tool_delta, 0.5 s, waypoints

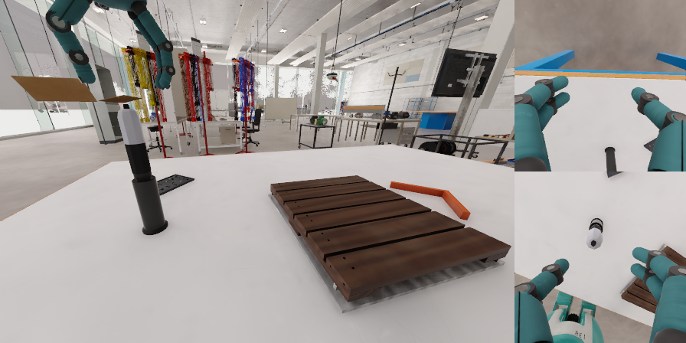R -198 -49 299, 0 100 2, 67 -1 74, 80, tips 0 -49 146, 12 48 146, -12 48 147. L -575 68 151, 0 100 0, -23 0 97, 79, tips 0 49 145, 12 -48 147, -12 -48 146. Base. Head -30 20. Camera 236, 0 34 94, 100 0 0

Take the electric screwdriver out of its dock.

R521491501500498498501t500500500i500500500m500500500 L500500500499500500500t500500500i500500500m500500500 B500500500 E503500
